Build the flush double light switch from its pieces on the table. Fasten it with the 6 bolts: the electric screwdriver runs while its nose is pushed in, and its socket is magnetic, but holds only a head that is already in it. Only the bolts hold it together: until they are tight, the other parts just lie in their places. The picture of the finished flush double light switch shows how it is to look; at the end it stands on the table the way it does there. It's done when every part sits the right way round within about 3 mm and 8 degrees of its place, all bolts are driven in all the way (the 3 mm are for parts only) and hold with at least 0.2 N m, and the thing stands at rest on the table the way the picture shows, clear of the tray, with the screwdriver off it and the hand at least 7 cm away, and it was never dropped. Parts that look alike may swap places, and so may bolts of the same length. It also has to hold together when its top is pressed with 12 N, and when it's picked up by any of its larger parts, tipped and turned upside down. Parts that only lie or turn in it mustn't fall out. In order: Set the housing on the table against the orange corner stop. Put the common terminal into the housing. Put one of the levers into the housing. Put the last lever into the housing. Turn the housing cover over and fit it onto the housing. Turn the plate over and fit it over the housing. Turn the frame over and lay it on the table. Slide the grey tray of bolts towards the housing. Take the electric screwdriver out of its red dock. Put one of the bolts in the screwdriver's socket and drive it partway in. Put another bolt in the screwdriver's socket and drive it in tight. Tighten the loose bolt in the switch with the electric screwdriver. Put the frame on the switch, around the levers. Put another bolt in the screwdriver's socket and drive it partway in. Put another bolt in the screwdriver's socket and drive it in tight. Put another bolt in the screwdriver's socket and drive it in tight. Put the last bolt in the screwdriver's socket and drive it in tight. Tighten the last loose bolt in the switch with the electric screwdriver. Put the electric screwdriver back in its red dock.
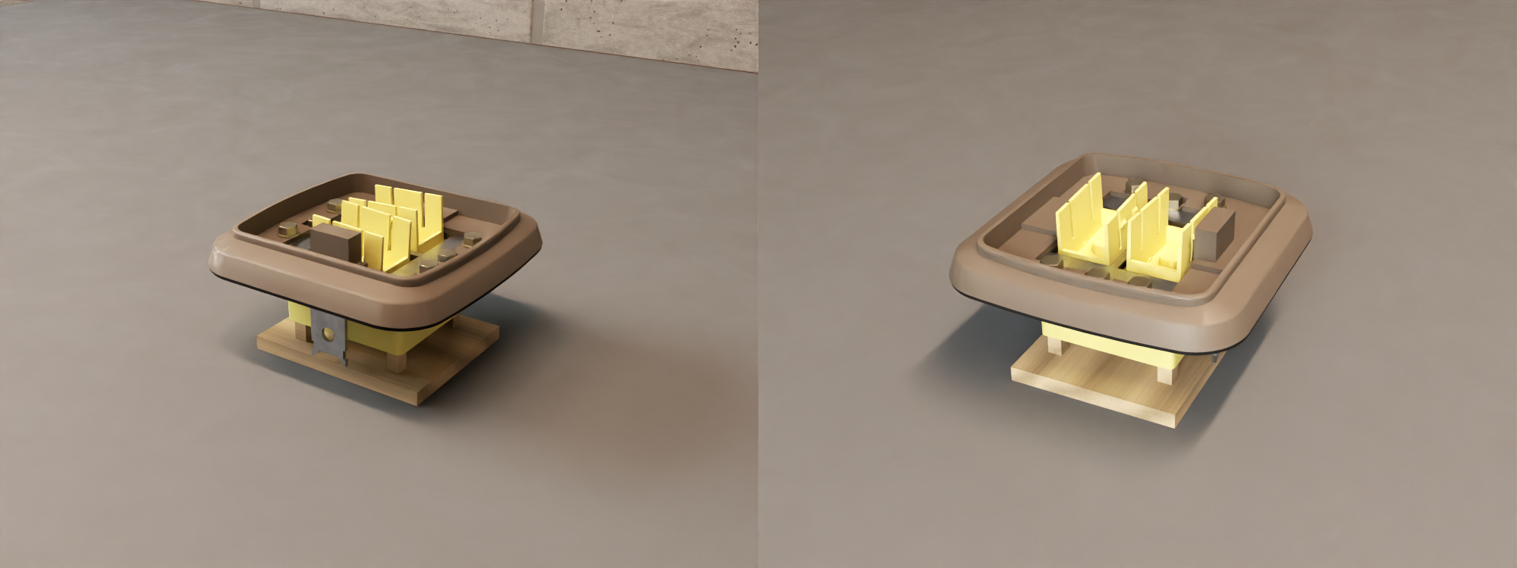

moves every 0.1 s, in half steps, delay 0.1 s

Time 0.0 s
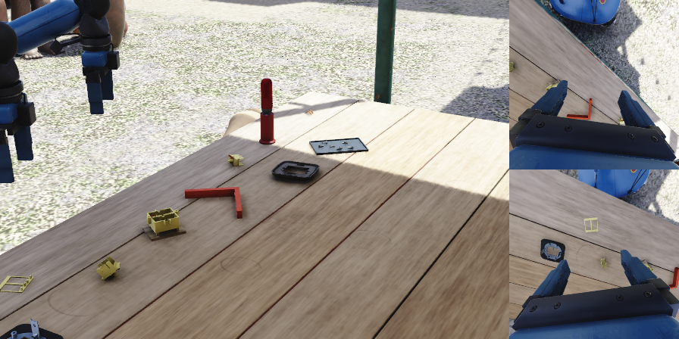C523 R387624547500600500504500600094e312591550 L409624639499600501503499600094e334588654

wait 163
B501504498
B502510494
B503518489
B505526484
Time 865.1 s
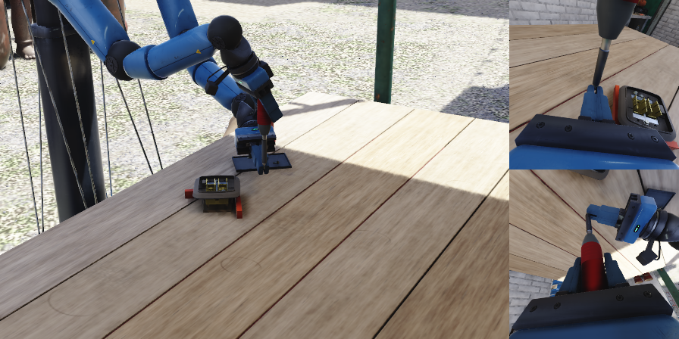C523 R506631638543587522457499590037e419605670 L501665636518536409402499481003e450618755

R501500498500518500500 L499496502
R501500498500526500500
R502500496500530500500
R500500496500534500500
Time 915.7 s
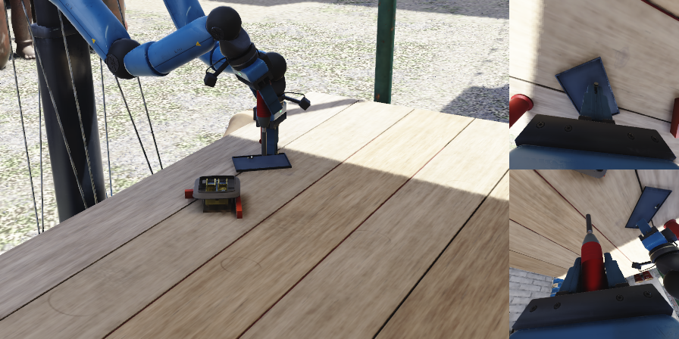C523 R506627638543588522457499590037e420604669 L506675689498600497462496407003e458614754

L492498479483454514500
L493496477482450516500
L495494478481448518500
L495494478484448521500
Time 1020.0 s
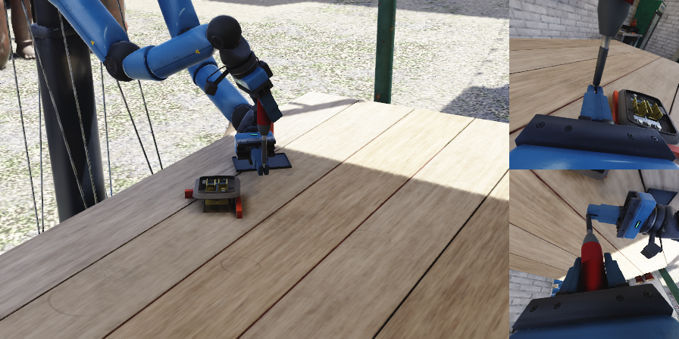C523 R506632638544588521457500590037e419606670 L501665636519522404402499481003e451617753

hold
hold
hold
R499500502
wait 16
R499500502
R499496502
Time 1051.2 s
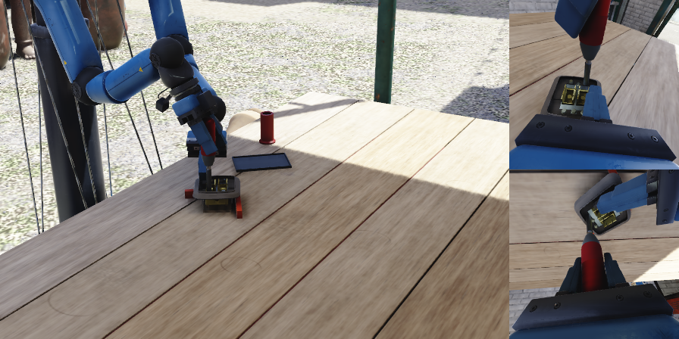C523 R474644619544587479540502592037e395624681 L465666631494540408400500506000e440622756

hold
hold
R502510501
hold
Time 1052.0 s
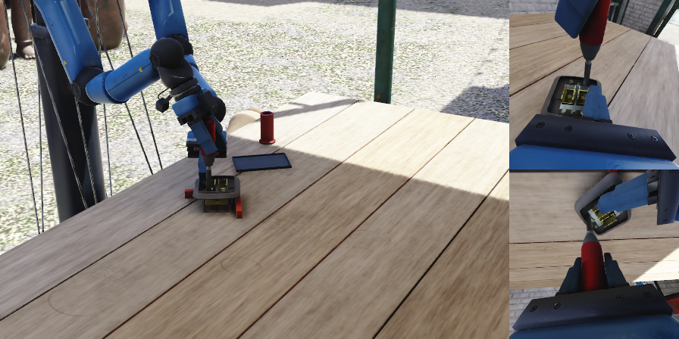C523 R474644619544587479540502592037e395624681 L465666631494539408400500506000e440622756

R502504501
R502504501
R502504501
hold
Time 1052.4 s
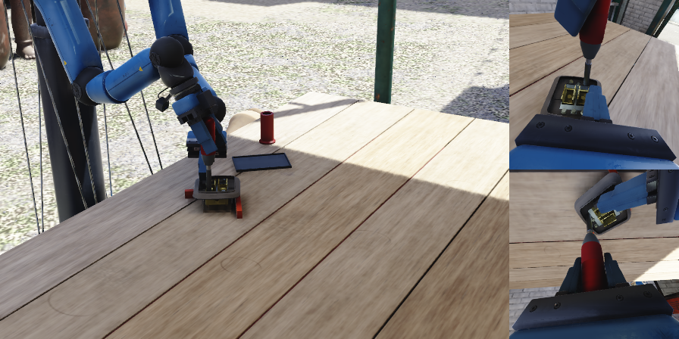C523 R474643619544587479540502592037e395624681 L465666631494539408400500506000e440622756

hold
hold
hold
hold
hold
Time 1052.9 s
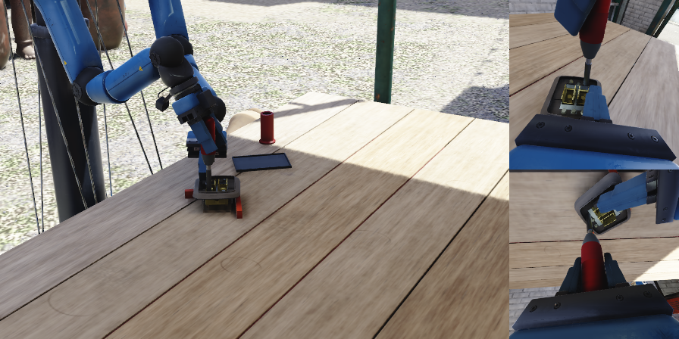C523 R474643619544587479540502592037e395624681 L465666631494539408400500506000e440622756

hold
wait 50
R502504501504498500500
R502502501504496500500
R502500501504494500500
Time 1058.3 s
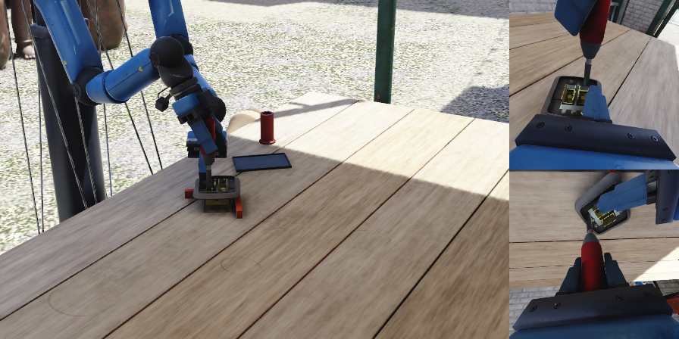C523 R474643619544587480538502592037e395624680 L465666631494539408400500506000e440622756

R501496503
R501490503503498499500
R502486501
R502484501504498500500
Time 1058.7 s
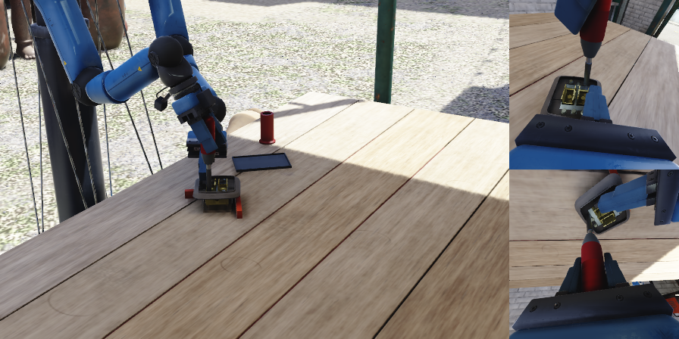C523 R474642620545587481536502593037e395624680 L465666631494539408400500506000e440622757

R501486498
R502490496
R502496496499500502500
R501498498
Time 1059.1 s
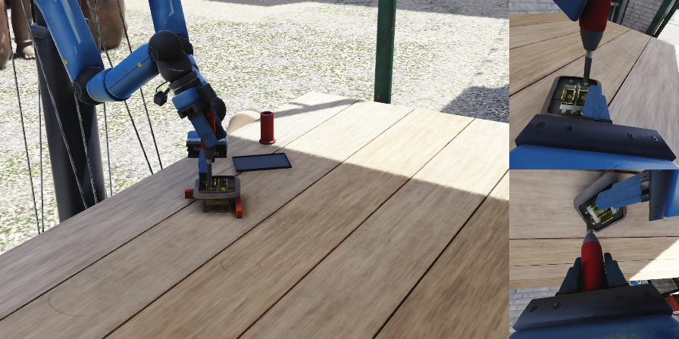C523 R475640620545587483535500593037e396623679 L465666631494539408400500506000e440622756

hold
hold
hold
hold
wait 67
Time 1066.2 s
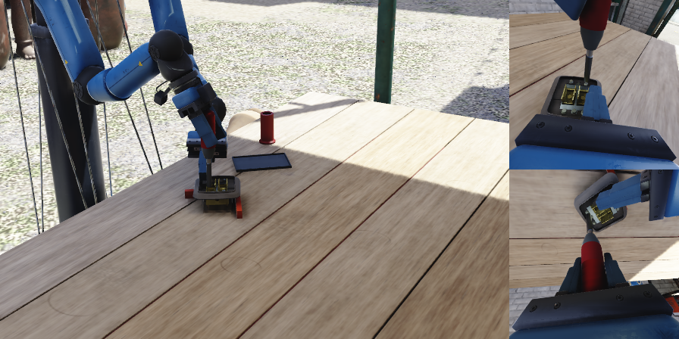C523 R475640620545588482535501593037e396623679 L465666631494539408400500506000e440622756

hold
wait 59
R501498498 L499514502
R501492498 L500512500
R505488498 L500506500
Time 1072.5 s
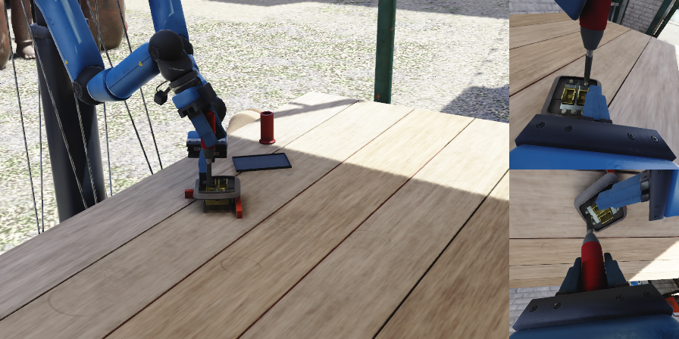C523 R475639620545588482535501593037e396623679 L465666631494539408400500506000e440622756

R516486499501502498500 L500494500504500500500
R524490500499504497500 L505484498507500499500
R530498501499506497500 L519474491512500499500
R528508502 L529476489518500499500
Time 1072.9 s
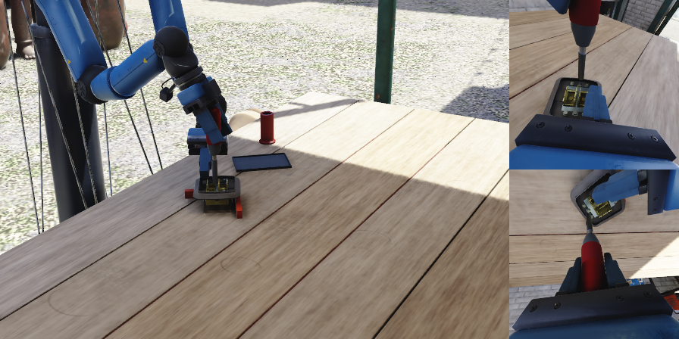C523 R479638619545587481537501593037e398622678 L466664630494543410400500506000e440622757

R517512501498502499500 L532490488521500498500
R506510501 L529504489518500499500
R502506501 L519510493513500500500
R500500500 L507510499
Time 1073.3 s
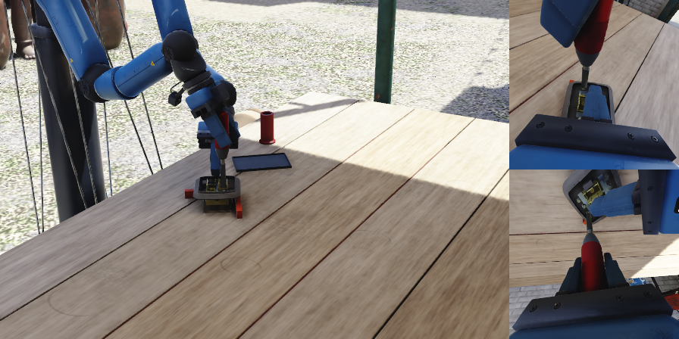C523 R482640619546587480539501592037e400622678 L473662628495555417400499506000e444617750

L501506503
hold
hold
hold
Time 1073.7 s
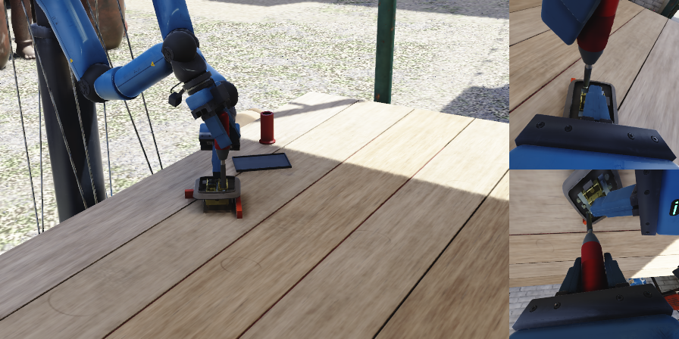C523 R482640619546587480539501592037e400622678 L474663628495556418400500506000e445616749

hold
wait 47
R500500500
R498504499
R498504499
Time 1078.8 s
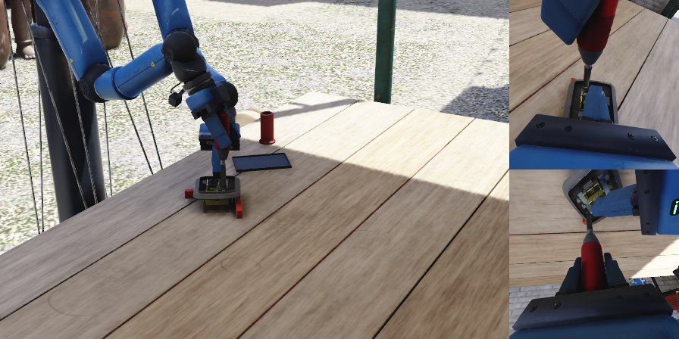C523 R482641619546587480539501592037e400622678 L473664628495556418400500506000e445616749

R500504500
R500504500 L498500499
R499504502 L498506499
R499506502 L497510501
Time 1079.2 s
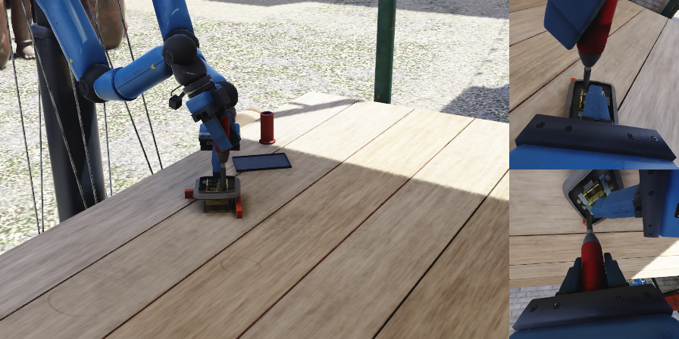C523 R482642619546587480539501592037e399622679 L473664628495556418400500506000e445616748

R499508502 L498510499
R499510502 L498510499
R499512502 L501510498
R501512503 L500512500
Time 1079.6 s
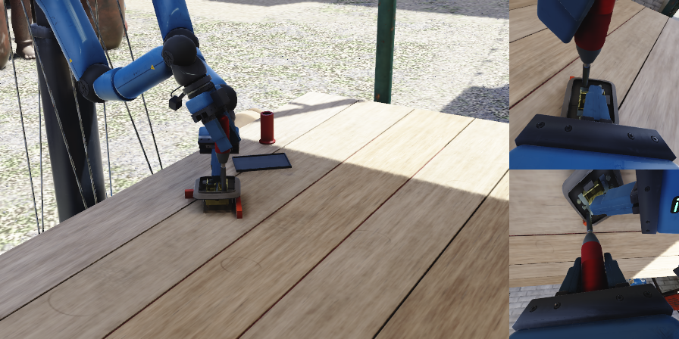C523 R482642619546586479539501592037e399622679 L473666627495556417400500506000e445615748

R502512501 L500514500
R502508501503500499500 L500516500
hold
hold
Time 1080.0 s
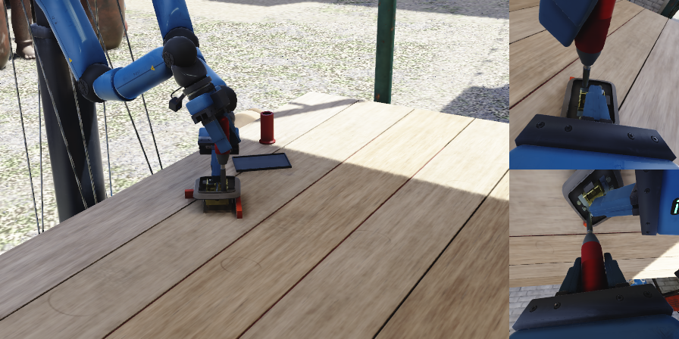C523 R482643619546586479539502592037e399622679 L473666627495555417400500506000e445615748

R500510500
hold
hold
R500510500
hold
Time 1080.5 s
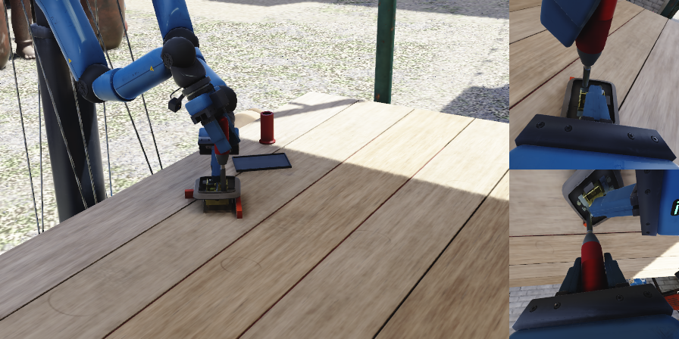C523 R482643619546586479539502592037e399622679 L473666627495555417400500506000e445615748

R501512498
hold
hold
R501512498
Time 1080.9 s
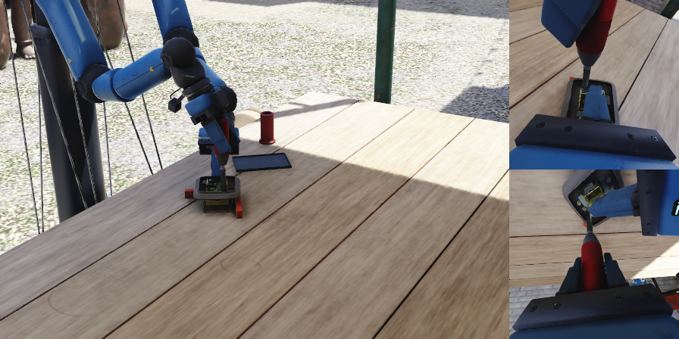C523 R482643619546586479539501592037e399622679 L473666627495555417400500506000e445615748

R501514498
hold
R502512501
hold
